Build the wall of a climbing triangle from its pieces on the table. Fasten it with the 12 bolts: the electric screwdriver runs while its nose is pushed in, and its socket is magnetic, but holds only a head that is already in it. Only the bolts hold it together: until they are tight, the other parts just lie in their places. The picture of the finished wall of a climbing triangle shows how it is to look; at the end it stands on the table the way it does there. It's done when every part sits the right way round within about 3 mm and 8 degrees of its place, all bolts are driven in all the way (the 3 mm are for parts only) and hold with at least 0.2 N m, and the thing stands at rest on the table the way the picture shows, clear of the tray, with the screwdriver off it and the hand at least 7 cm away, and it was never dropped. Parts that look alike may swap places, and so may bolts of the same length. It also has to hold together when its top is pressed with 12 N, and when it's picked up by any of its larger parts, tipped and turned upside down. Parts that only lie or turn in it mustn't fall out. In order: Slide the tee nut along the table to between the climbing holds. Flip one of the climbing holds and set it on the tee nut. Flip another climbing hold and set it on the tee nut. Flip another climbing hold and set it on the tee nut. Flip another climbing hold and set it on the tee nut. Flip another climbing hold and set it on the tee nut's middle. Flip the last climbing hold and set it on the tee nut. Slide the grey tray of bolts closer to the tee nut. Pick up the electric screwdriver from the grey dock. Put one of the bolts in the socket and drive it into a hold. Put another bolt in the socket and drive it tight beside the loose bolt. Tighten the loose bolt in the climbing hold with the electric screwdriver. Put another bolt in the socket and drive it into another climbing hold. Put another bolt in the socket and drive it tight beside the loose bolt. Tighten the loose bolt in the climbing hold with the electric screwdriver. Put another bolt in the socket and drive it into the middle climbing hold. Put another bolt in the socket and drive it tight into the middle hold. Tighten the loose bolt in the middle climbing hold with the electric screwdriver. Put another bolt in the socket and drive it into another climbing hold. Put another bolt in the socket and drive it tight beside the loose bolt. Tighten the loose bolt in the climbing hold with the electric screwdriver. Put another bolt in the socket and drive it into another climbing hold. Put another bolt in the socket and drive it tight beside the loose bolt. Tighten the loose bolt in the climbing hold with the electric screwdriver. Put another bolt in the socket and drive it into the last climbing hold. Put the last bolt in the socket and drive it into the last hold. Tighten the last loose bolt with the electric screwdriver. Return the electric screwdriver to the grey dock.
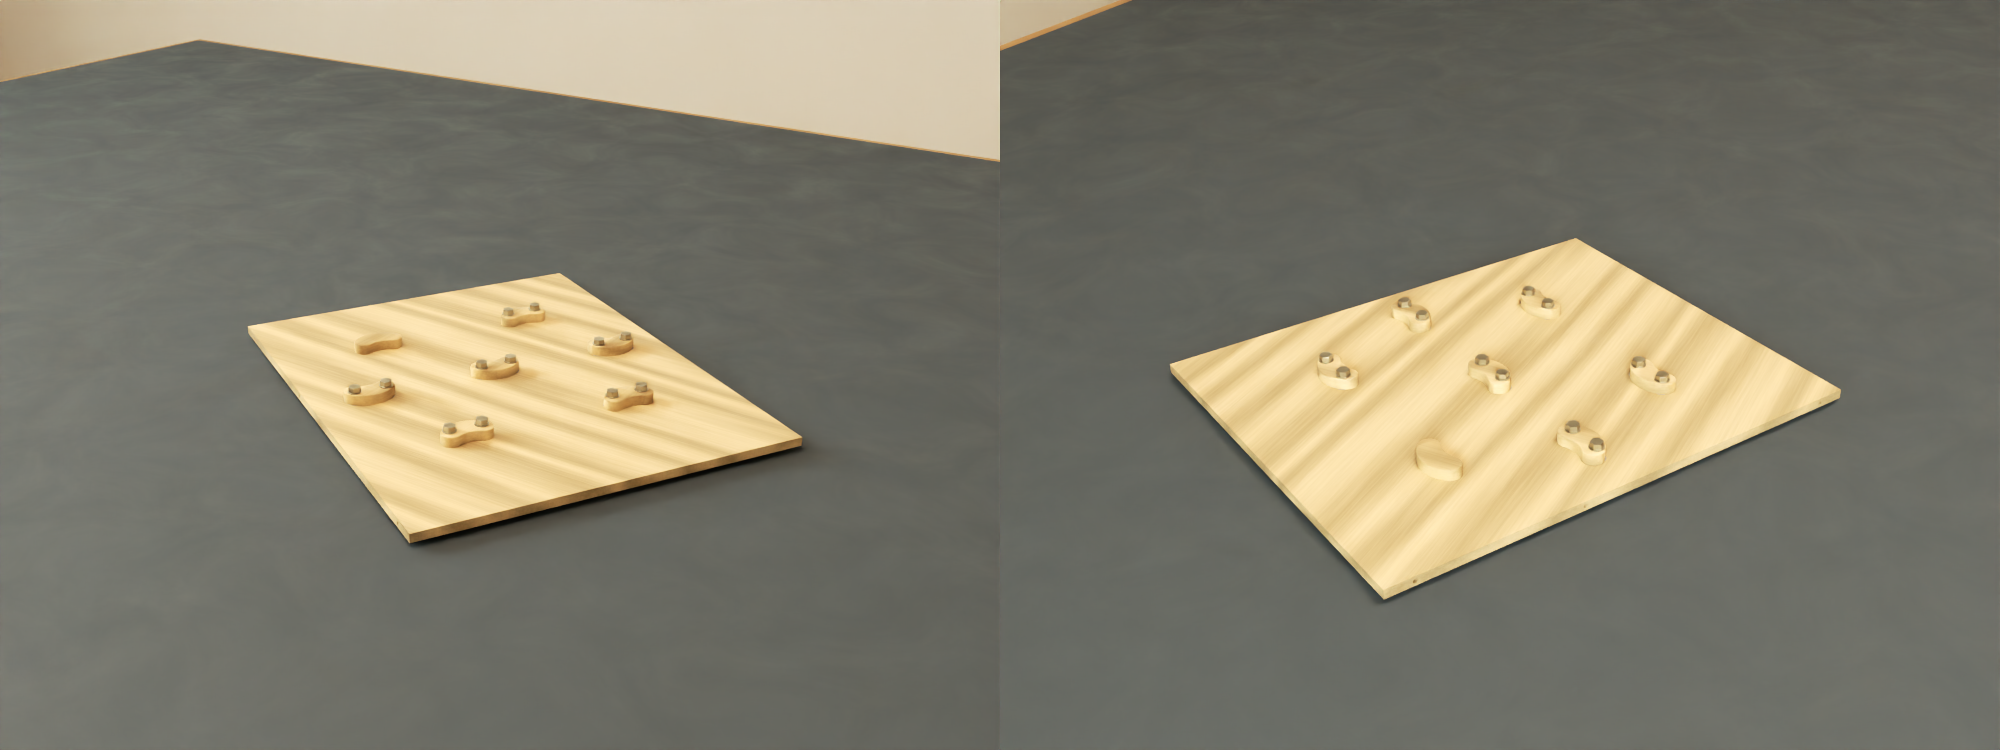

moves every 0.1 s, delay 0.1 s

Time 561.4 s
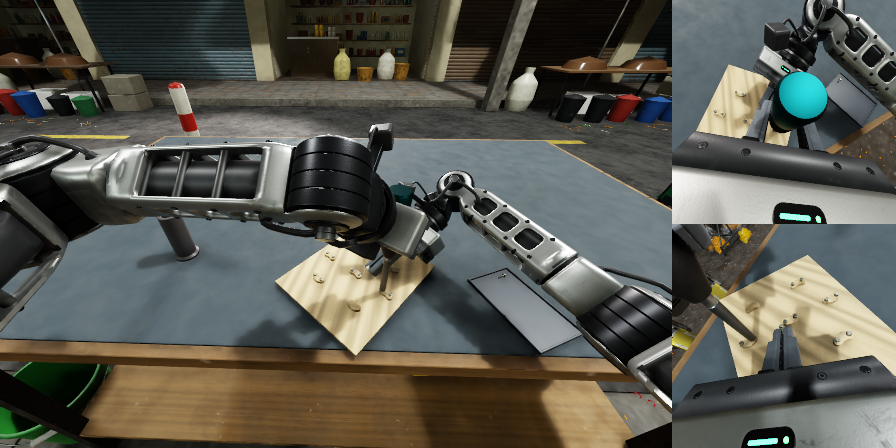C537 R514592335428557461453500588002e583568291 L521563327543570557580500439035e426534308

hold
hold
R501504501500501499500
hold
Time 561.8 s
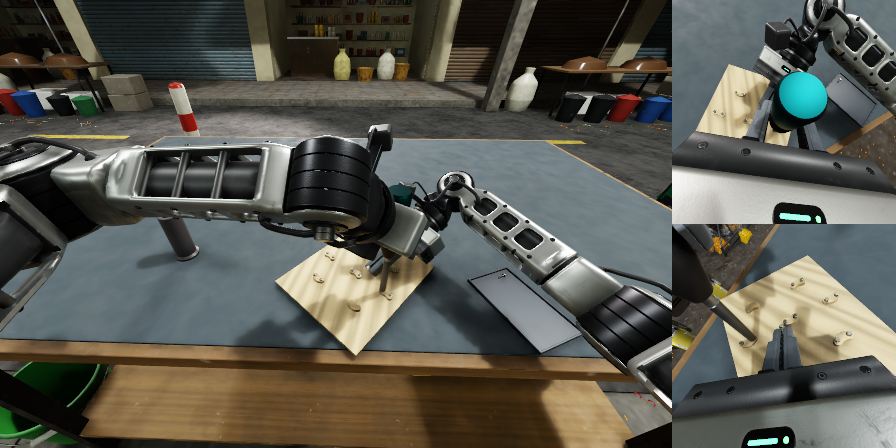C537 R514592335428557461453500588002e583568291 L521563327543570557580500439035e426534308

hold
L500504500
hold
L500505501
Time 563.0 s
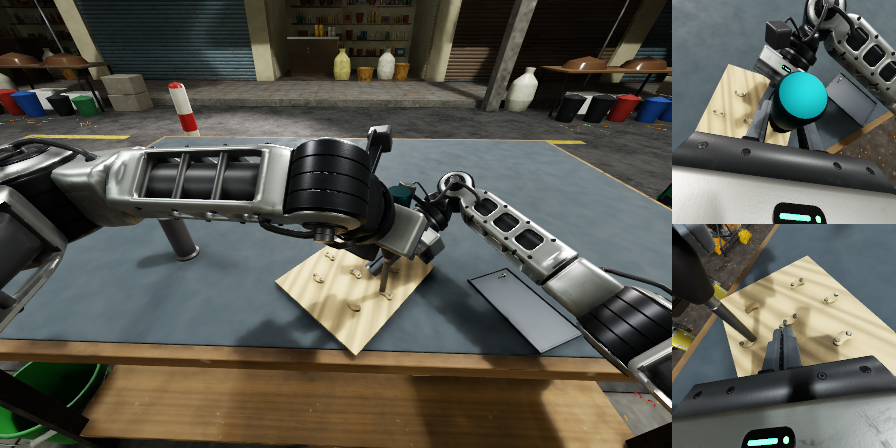C537 R514592335427557462453500588002e583568290 L521564327543570557580500439035e426534308

L500504500
hold
hold
hold
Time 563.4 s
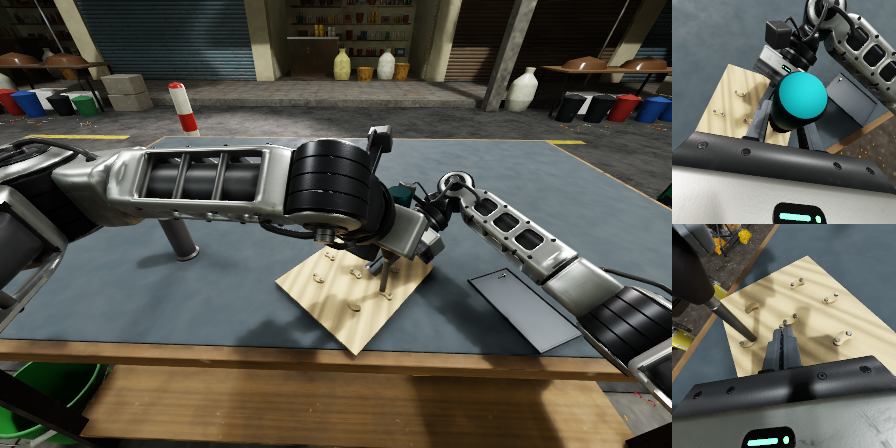C537 R514592335427557462453500588002e583568290 L521564327543570557580500439035e426534308

hold
hold
hold
hold
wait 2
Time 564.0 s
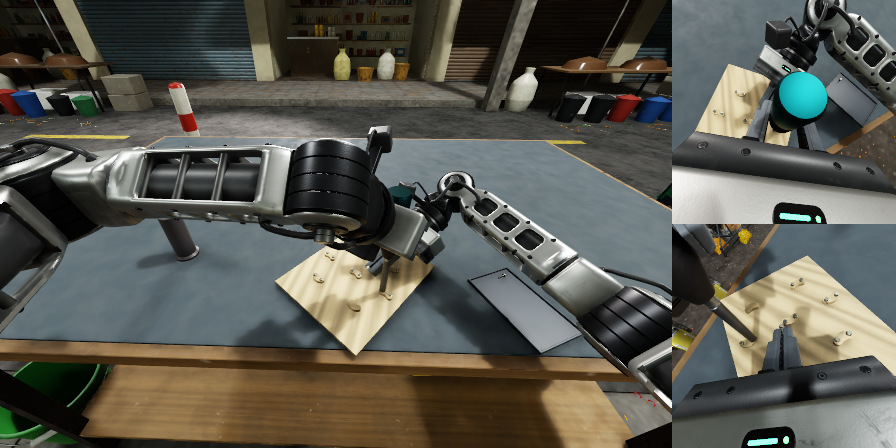C537 R514592335427557462453500588002e583568290 L521564327543570557580500439035e426534308

L500500501
L500493501
L502490498
L505488495
L507493493
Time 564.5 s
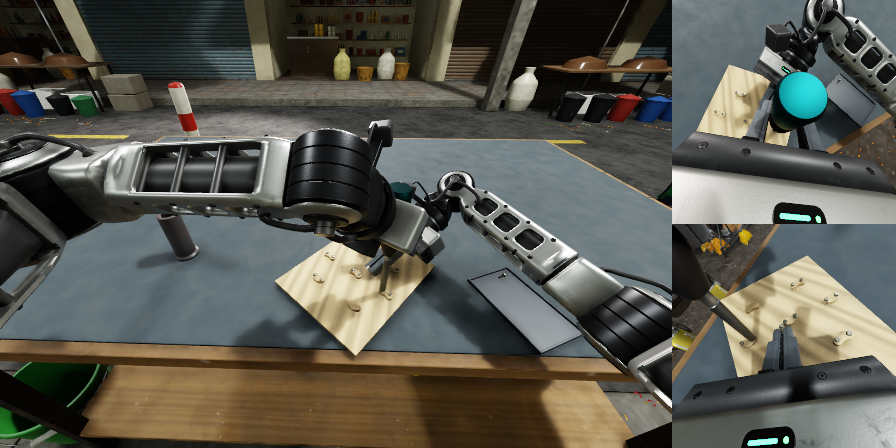C537 R514592334427557461453500588002e583568290 L521562327543571556579500439035e426532308

L507499494
L505503495
L502505498
L500505500
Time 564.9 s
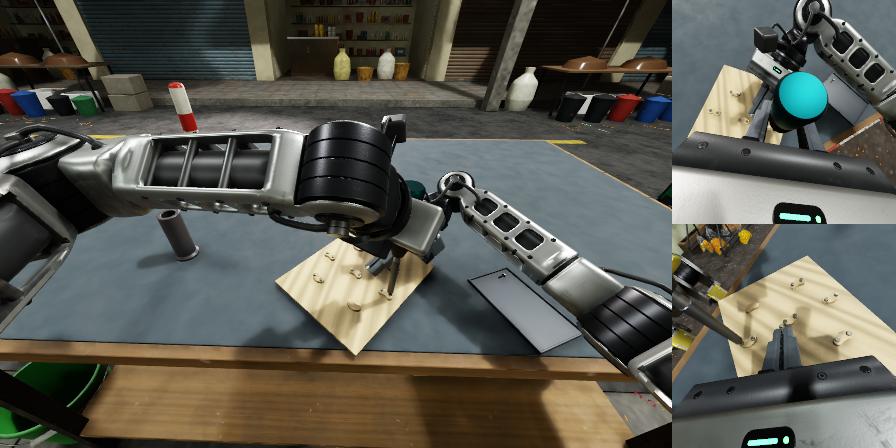C537 R514592335427557461453500588002e583568290 L523561324543571556580500439035e430531308

L500505501
L500505501
L500506500
L500505500
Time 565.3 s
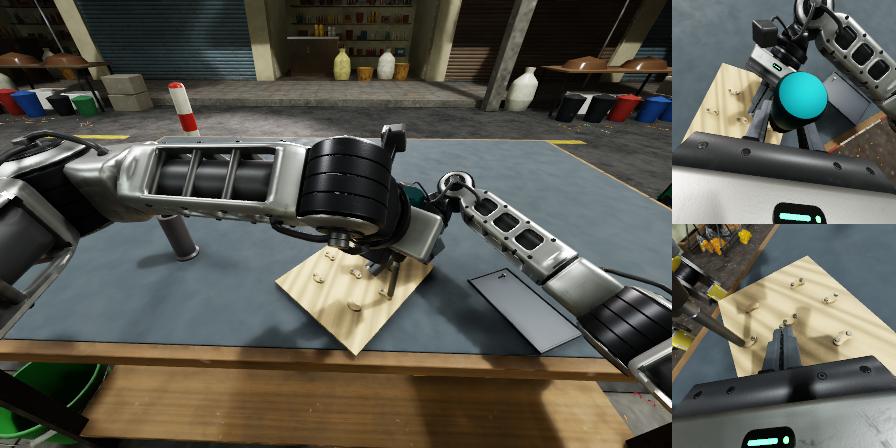C537 R514592335427557461453500588002e583568290 L524563324543570557580500439035e430533308

hold
L500504501
hold
hold
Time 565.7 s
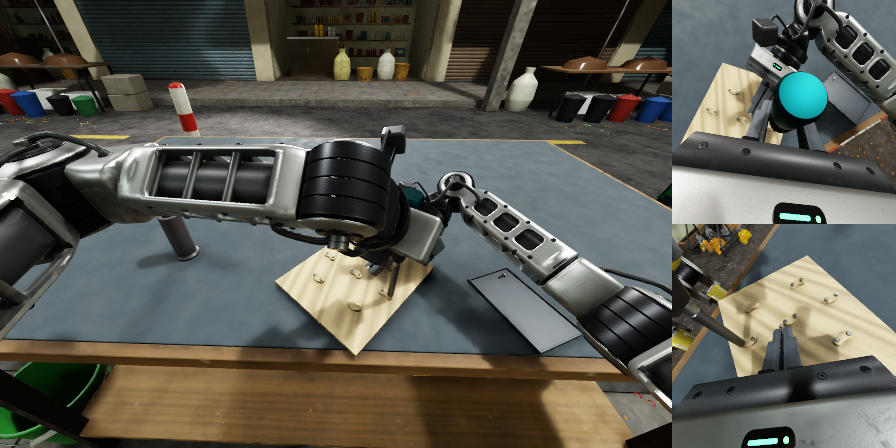C537 R514592335427557462453500588002e583568290 L524563324543570557580500439035e430533308

L500504500
hold
L500505500
hold
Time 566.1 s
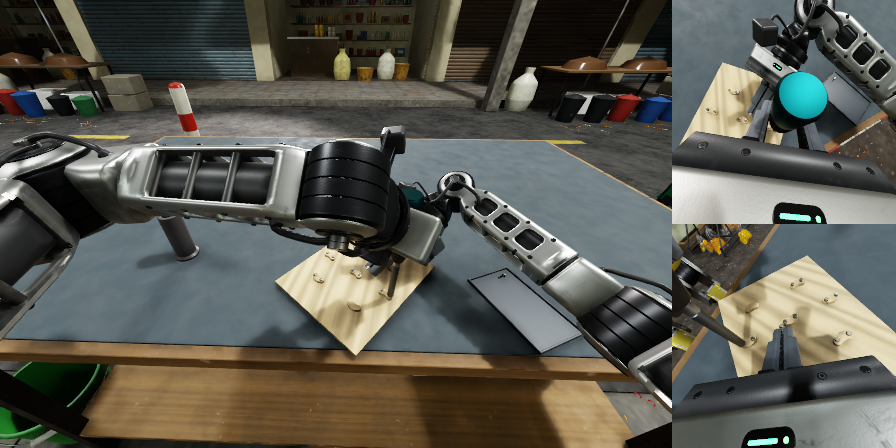C537 R514592335427557462453500588002e583568290 L523563324543570557580500439035e430533308

hold
hold
L500504501
L500505501
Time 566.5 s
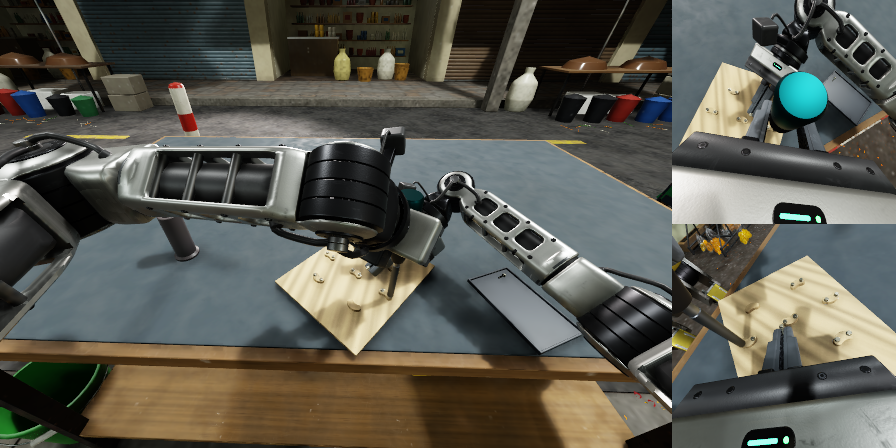C537 R514592335427557462453500588002e583568290 L523563324543570557580500439035e430533308

hold
hold
hold
hold
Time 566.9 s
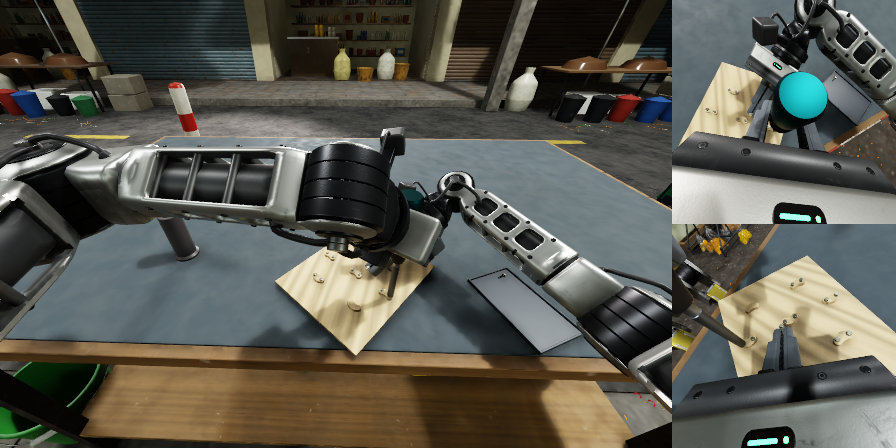C537 R514592335427557462453500588002e583568290 L524563324543570557580500439035e430533308

hold
hold
L500505501
hold
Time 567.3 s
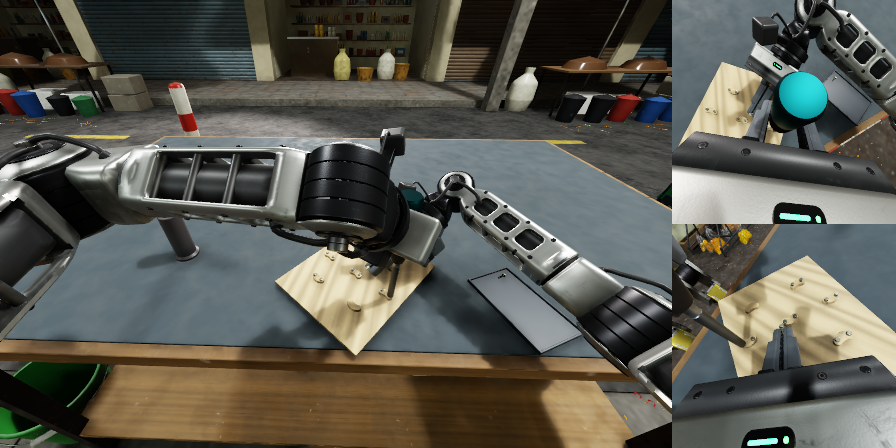C537 R514592335427557462453500588002e583568290 L524563324543570557580500439035e430533308

L500504501
hold
hold
L500505501
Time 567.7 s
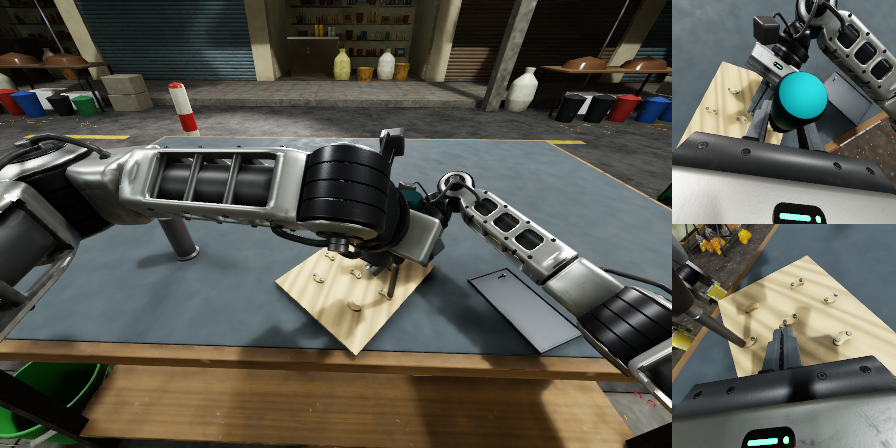C537 R514592335427557462453500588002e583568291 L523564324543570557580500440035e430533309

L500505501
hold
hold
L500505501
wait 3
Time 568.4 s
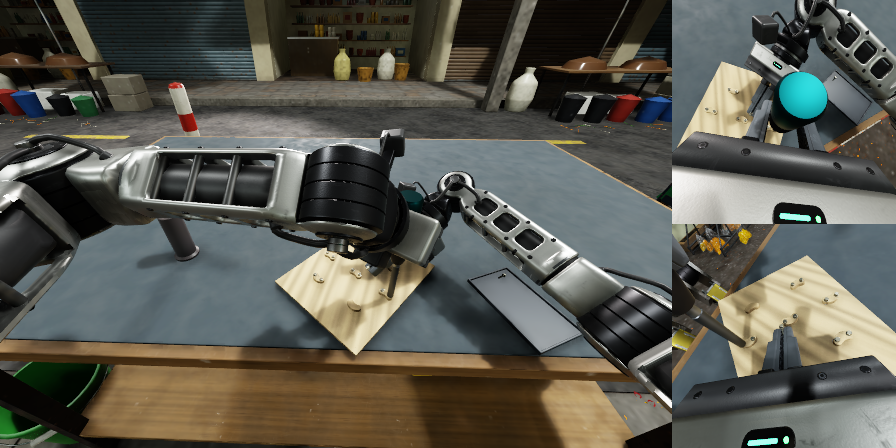C537 R514592335427557462453500588002e583568291 L524564324543570557580500439035e430533308

hold
hold
hold
hold
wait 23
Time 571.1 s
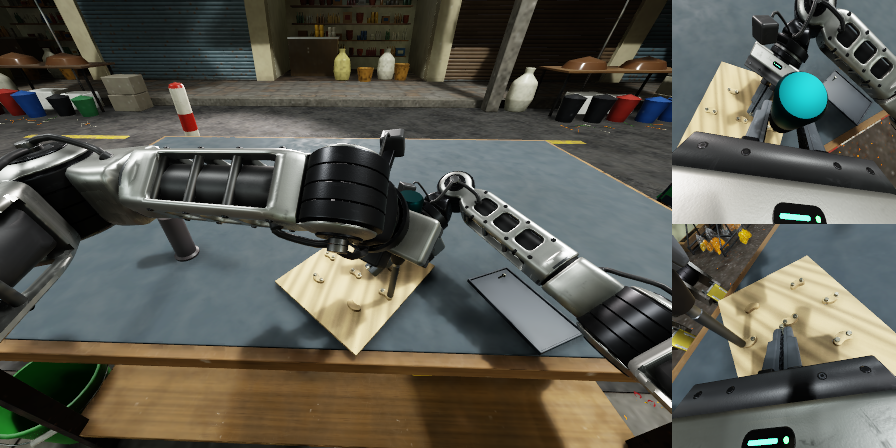C537 R514592335427557462453500588002e583568291 L524564324543570557579500439035e430533308

hold
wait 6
L500504501
L500502501
L500499501
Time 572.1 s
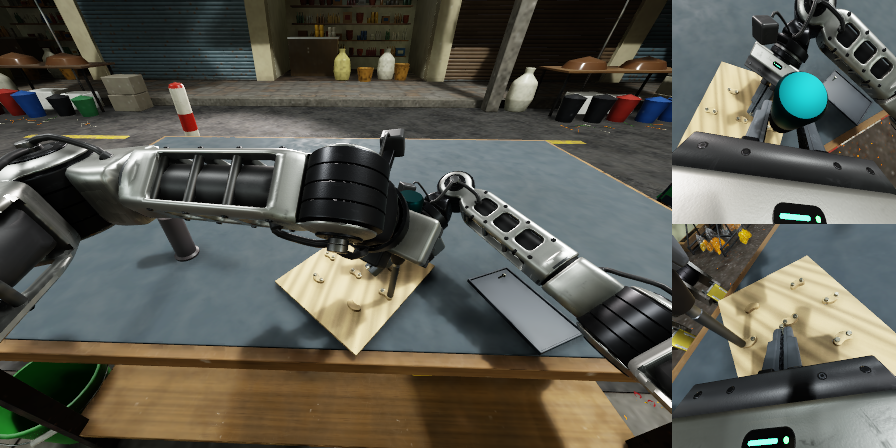C537 R514592335427557462453500588002e583568291 L524564324543570557579500439035e430533308

L500496501
R501503500 L500491500
R501501500 L500483500
R502495500500502500500 L501474502
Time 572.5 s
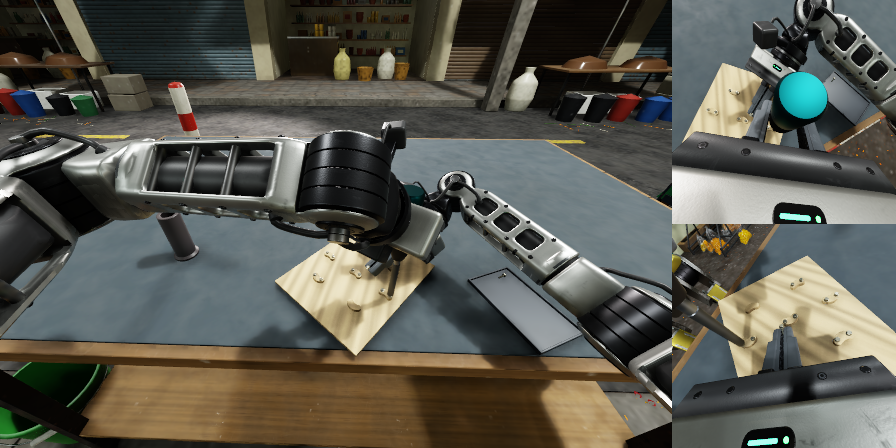C537 R514592334427557462453500588002e583568290 L523561324543571556580500439035e430532308

R504488500500504502500 L502467506
R508480500500510507500 L504460509
R512476500499517513500 L505457511
R516473500498521518500 L506456513
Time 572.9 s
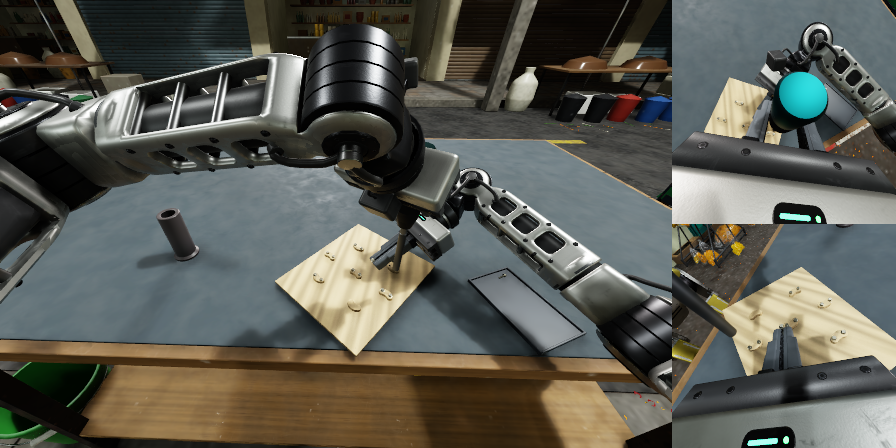C537 R516586334420552470463497593002e587569287 L525546327543571556579500439035e431524308

R517472500497521521500 L506455516
R516472500496519523500 L507465518
R516473500495516523500 L508482520
R513478500495512519500 L507496516
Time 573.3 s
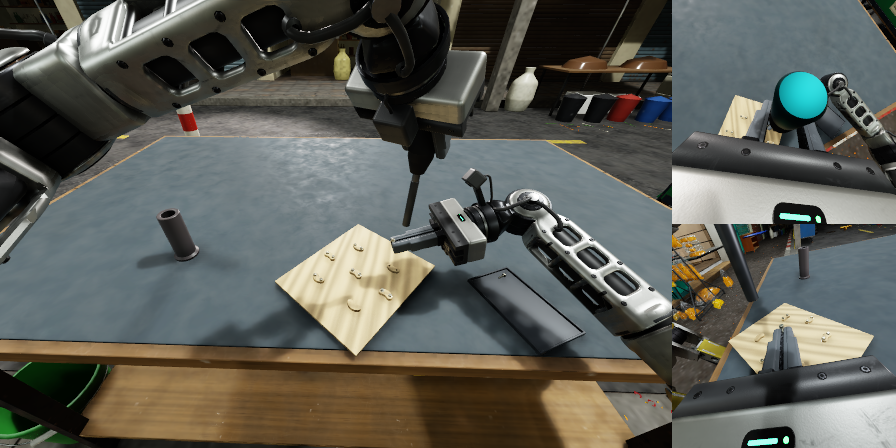C537 R523574335403523494493496600002e599576273 L528530334543571556579500439035e435515307

R509486500497508513500 L503502507e504506502
R504493499498504507500 L501503501
hold
R500499500500500501500
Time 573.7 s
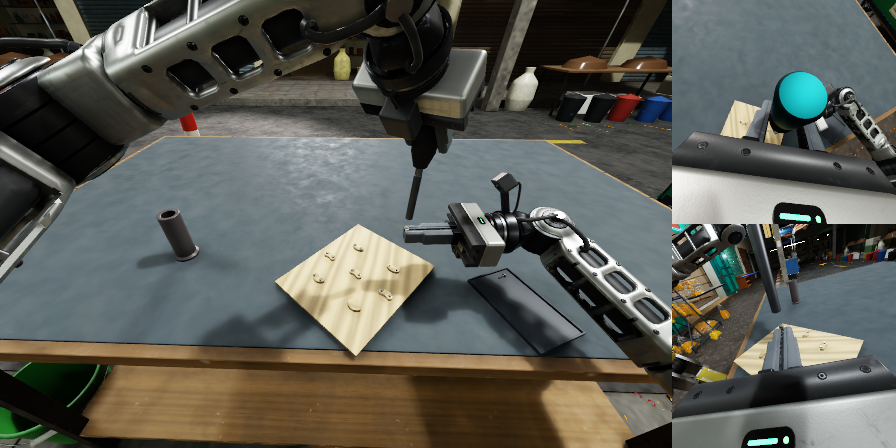C537 R526569334400507504504500600002e602580265 L529531337543571556579500439035e437517307

hold
R500500500
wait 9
L500500499
L500501499
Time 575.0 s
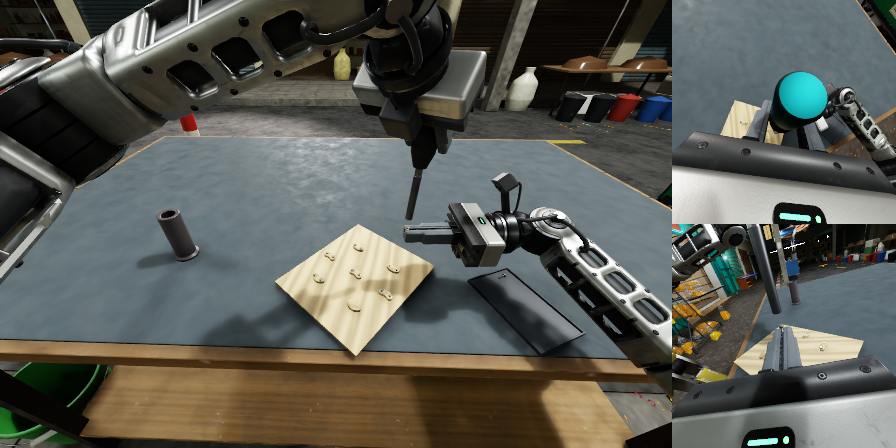C537 R526568334400506504504500600002e602580265 L529531337543571556580500439035e437517307

L501503500
L501505501
L501508500
L500507499
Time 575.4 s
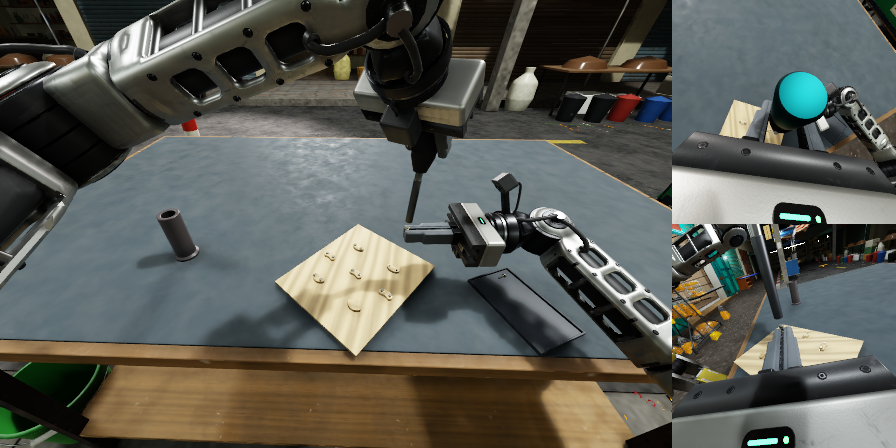C537 R526568334400506504504500600002e602580265 L529533337543571556580500439035e437518307

L500506499
L500506500
L500506500
L499507500
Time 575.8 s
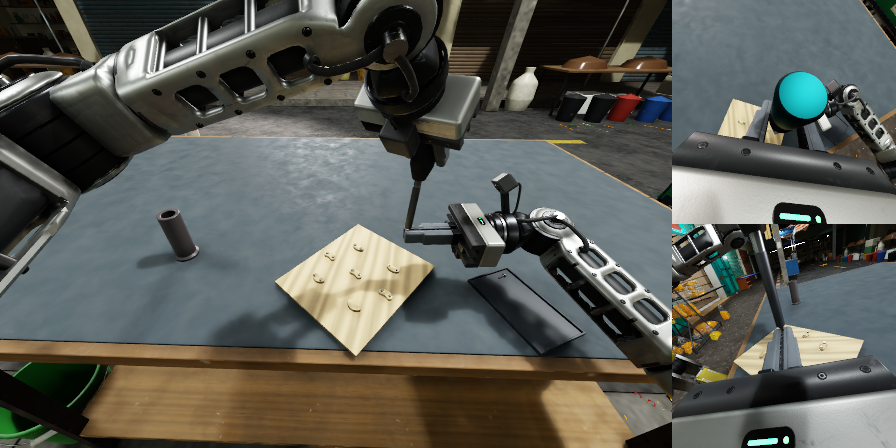C537 R526569334400507504504500600002e602580265 L529536337543570556579500439035e437519308

L499507500
L499507500
hold
hold
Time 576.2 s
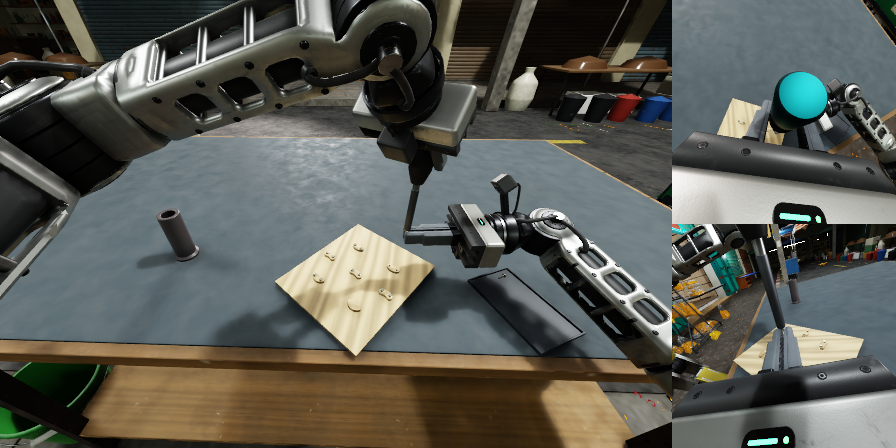C537 R526569334400507504504500600002e602580265 L529537337543570557580500439035e436520308

hold
R500497500
L501503499
hold
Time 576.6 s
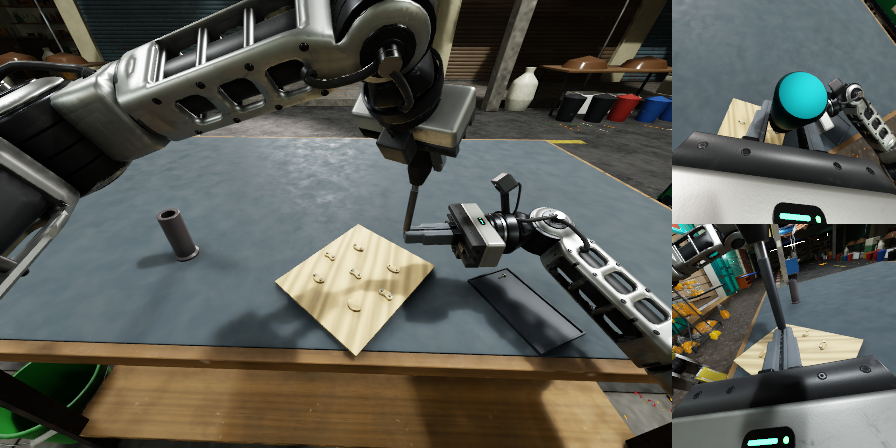C537 R526569334400507504504500600002e602580265 L529537337543570557580500440035e436520308

L501503500
L501500500
L501497500
hold
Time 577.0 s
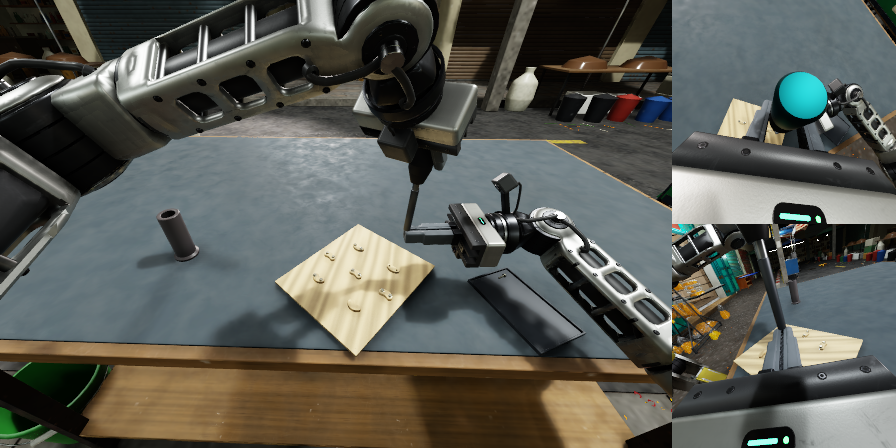C537 R526569334400507504504500600002e602580265 L529537337543570557580500439035e437520308

R500499500500500500496
L501500499
hold
R500500500500500501508
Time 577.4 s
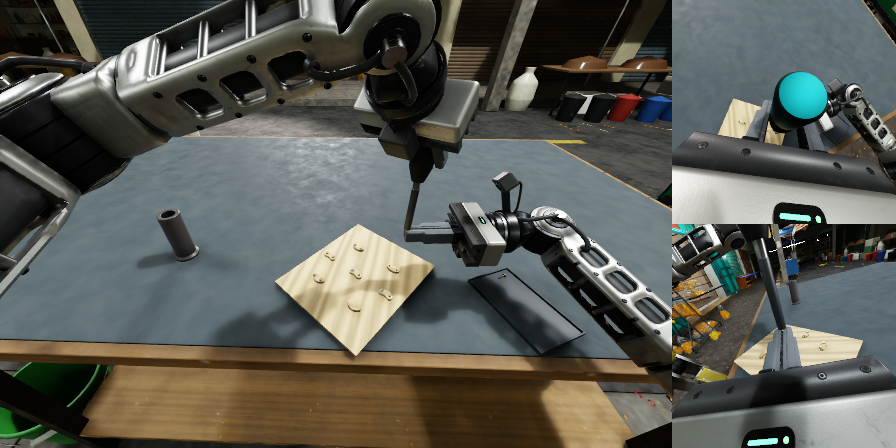C537 R526568334400507504504500600001e602580265 L529536337543570557580500439035e437519308

L500500500
hold
hold
R499500500500500500508
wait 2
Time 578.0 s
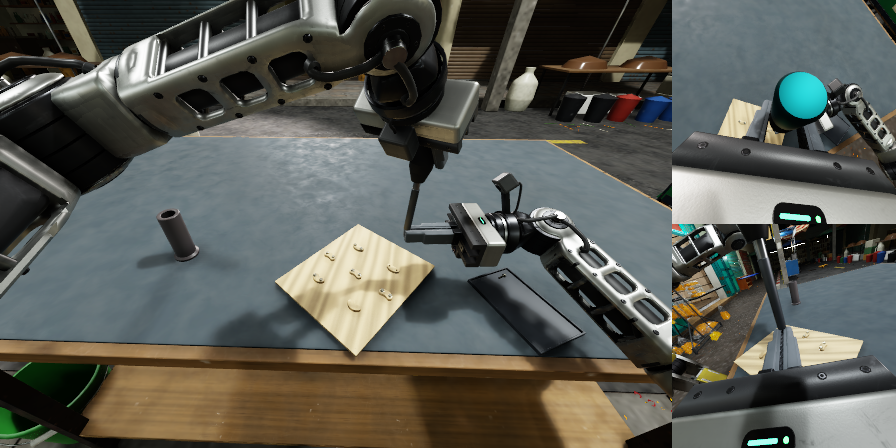C537 R526568334400506504504500600002e602580265 L529536337543571556580500439035e437519308

hold
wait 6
R500500500500500500514
R500500500500500500510
hold
